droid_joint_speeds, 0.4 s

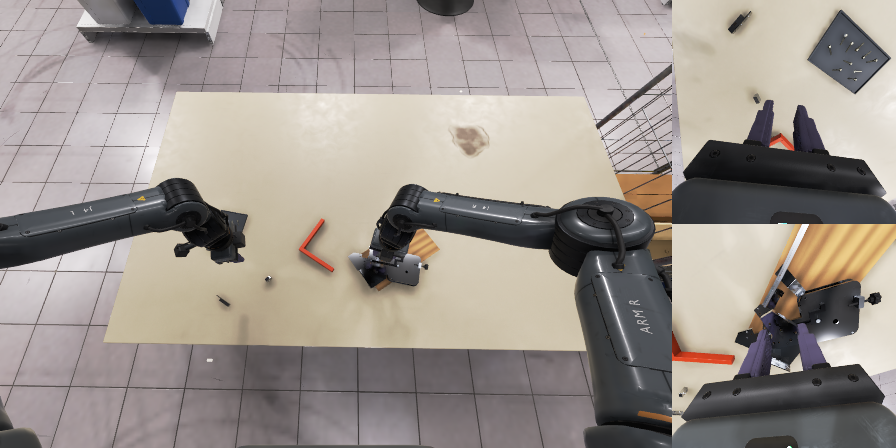R joints 72 26 -112 87 -60 -15 -12, 435 -143 89, 0 -1 -100, -30 -95 1, 38. L joints 83 47 -118 103 -58 -12 64, 419 272 149, 0 0 -100, 98 17 0, 30. Torso joints 546. Base. Head 0 69. Camera 216 0 893, 36 0 -93, 0 -100 0

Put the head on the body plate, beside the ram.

[-0.13, -0.23, -0.06, -0.36, 0.13, 0.04, -0.26, 0.66, 0.00, 0.00, 0.00, 0.00, 0.00, 0.00, 0.00, 0.68, 0.000, 0.000, 0.000, 0.000, 0.00, 0.00]
